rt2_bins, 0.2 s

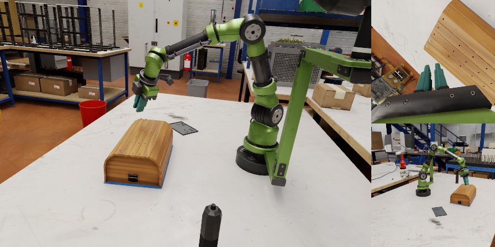R 480 34 191, 37 -25 -89, -70 56 -45, 13. Camera 163 890 493, 14 -92 -37, -98 -18 7

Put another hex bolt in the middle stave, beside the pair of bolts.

0 123 92 124 140 116 114 220
